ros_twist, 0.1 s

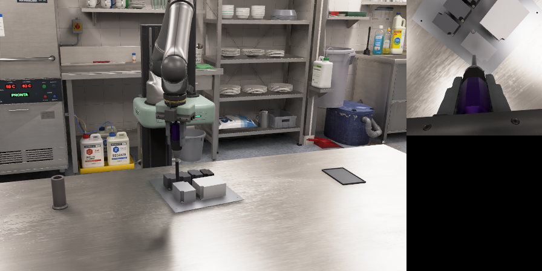R 572 -88 209, -5 4 -100, 64 77 0, 31. Base. Camera 1755 -408 595, -91 31 -29, 32 95 2

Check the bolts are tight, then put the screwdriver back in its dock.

twist: {linear: {x: 0.144, y: -0.040, z: -0.004}, angular: {x: 0.12, y: 0.15, z: 0.00}}
gripper: {position: 0.000}
cmd_vel: {linear: {x: 0.000, y: 0.000}, angular: {z: 0.00}}
